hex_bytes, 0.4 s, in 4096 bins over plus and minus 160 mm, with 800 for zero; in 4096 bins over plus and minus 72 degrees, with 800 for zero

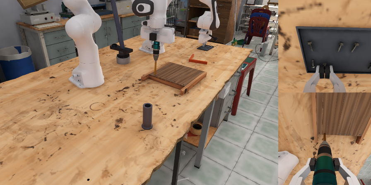R 98 349 1121, 0 100 -1, 80 0 -59, 35. L 585 544 1802, 0 100 0, -64 0 -77, 2. Camera 560, 0 50 87, 100 0 0

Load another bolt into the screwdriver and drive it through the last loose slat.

80A801819800800800FF080480975E800800800F6D
